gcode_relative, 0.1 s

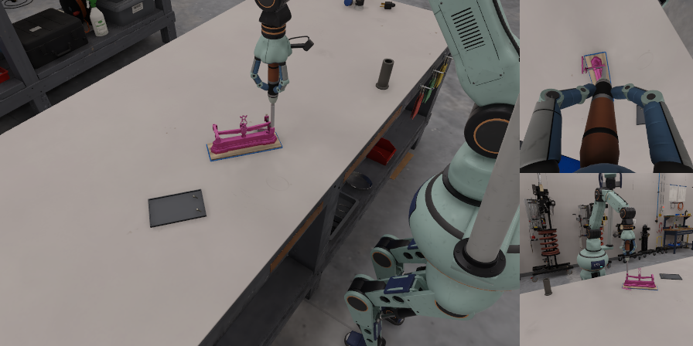R 502 43 229, -1 1 -100, -21 98 1, 23, tips 0 -25 144, 15 7 142, -15 7 142. Base. Camera -11 782 836, 41 -55 -73, -80 -60 -1

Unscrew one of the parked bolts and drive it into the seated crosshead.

G91 G1 X-0.9 Y-0.3 Z0.5 A0.1 B0.1 C9.3 S7.4
